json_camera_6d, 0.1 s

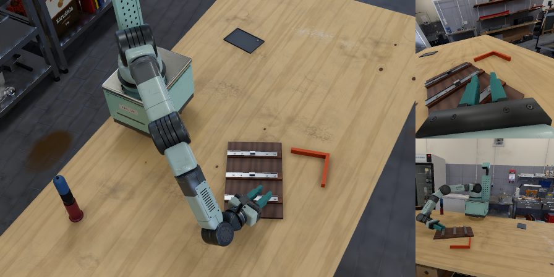R 177 173 1670, 67 -46 59, 74 48 -47, 26. Camera 1465, -6 -64 -77
{"arm": {"position": [0.177, 0.173, 1.670], "rotation": [0.066, -0.745, -0.663, 0.743, 0.481, -0.466], "gripper": 0.026}}

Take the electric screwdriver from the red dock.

{"arm": {"position": [0.144, 0.159, 1.650], "rotation": [0.102, -0.784, -0.613, 0.777, 0.447, -0.443], "gripper": 0.062}}
